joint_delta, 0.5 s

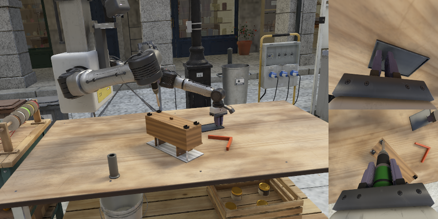R joints 102 26 -81 128 99 -73 2, 343 18 354, 6 38 -92, 97 19 14, 33. L joints 71 23 -84 46 79 -76 -32, 680 257 31, 1 -1 -100, -82 -57 0, 12. Torso joints 304. Base. Camera 564 -1317 629, -13 94 -30, 99 11 -6

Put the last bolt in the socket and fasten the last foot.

R501500501500500500500467 L492490501480498509486500 B500500500
